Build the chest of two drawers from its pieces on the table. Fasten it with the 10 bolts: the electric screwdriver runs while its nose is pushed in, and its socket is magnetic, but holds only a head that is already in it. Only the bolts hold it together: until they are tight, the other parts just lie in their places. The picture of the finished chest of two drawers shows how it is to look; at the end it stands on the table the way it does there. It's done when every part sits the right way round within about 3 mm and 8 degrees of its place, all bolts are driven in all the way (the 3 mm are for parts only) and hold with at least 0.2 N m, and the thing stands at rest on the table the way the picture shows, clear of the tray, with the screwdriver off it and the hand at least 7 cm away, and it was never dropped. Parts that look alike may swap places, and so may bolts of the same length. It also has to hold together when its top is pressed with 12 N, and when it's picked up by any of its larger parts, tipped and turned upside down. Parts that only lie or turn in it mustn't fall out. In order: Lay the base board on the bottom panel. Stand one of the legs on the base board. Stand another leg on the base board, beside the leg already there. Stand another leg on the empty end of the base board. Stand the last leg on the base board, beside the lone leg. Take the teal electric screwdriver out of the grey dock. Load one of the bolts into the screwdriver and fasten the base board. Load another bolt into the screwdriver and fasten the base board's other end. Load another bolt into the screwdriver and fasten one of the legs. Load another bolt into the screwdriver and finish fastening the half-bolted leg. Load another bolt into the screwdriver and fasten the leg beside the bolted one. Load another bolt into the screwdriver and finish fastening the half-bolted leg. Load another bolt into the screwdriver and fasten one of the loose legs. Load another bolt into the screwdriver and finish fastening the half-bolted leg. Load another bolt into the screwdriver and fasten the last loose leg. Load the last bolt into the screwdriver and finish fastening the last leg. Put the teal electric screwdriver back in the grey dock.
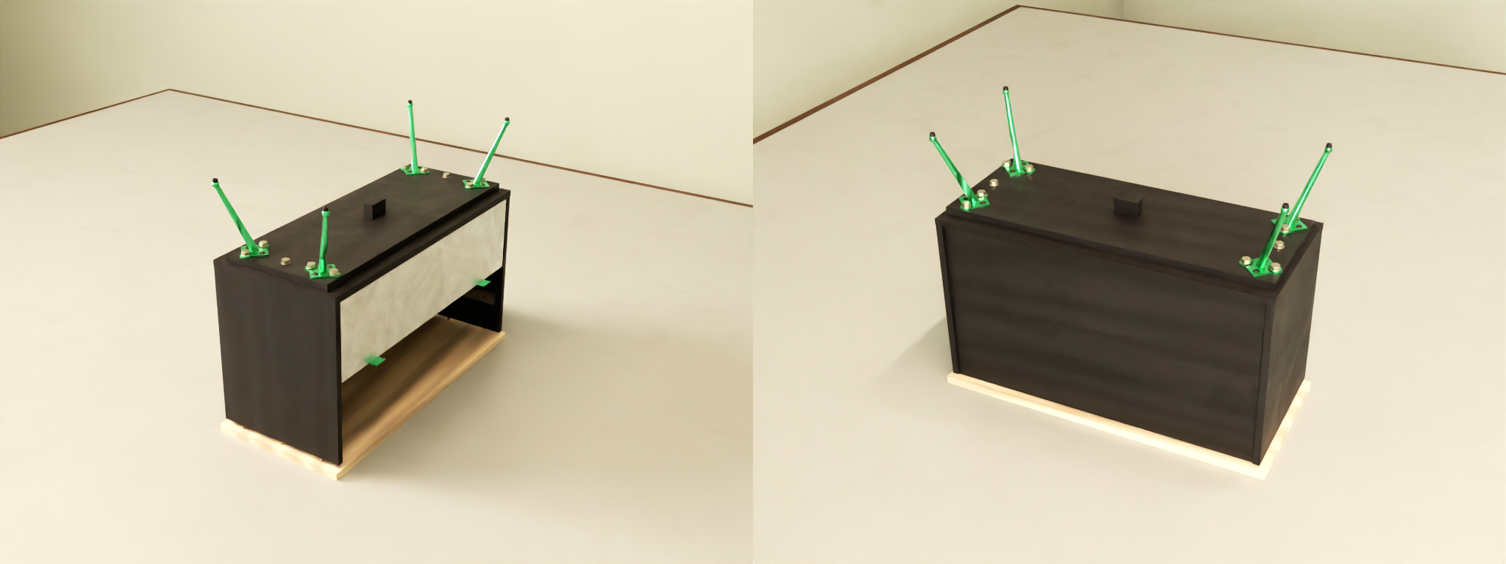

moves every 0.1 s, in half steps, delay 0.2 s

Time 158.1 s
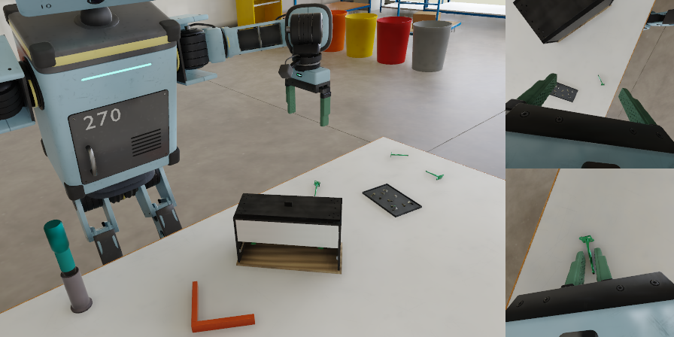C529 R329681375519585550593501463016e308592411 L528608499500600500441500581110e533567574

hold
hold
hold
hold
hold
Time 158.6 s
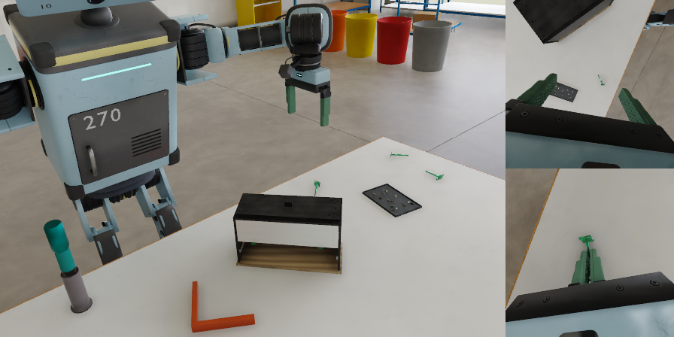C529 R329681375519585550593500463004e308592410 L528608499500600500441500581110e533567574

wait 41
R498500502
R498492502
R498480500
R498460498
R498444500
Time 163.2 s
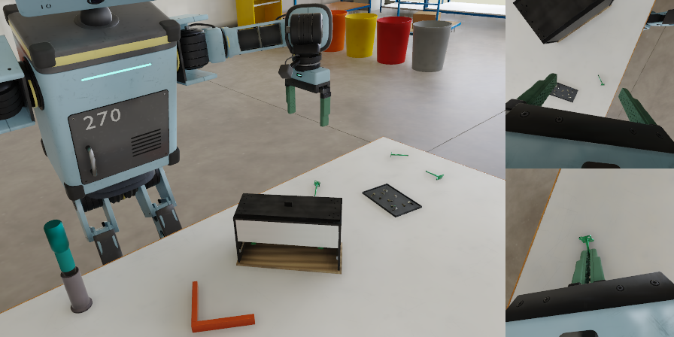C529 R329679375519585550593501463004e307591411 L527607499500600500441500581110e533567574

R500446500
R500460500
R500478500
hold
